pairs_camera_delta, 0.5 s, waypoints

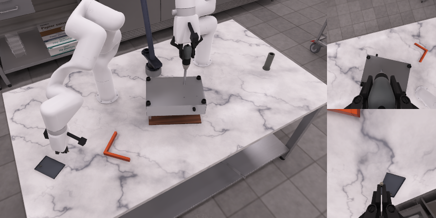R -434 171 1098, -13 65 75, -11 74 -67, 2. L 98 -233 1049, 8 87 49, -97 19 -17, 36. Camera 1049, 0 -66 -75

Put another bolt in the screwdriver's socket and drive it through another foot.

R: position x=+169 y=-117 z=-19 rotation rx=+1.8 ry=+5.1 rz=-28.8 grip=-2 | L: position x=+0 y=-1 z=-1 rotation rx=-0.2 ry=+0.0 rz=+0.0 grip=-36
